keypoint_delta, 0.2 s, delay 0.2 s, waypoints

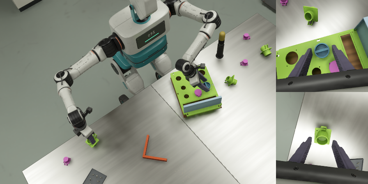R -489 1577 697, -2 100 1, 74 2 -68, 62. L 176 1599 999, 50 86 4, 9 0 -100, 61. Base. Camera 1663, -12 85 52, 99 14 0

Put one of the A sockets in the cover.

R501511499 L493489500500500503502500494 B500500500
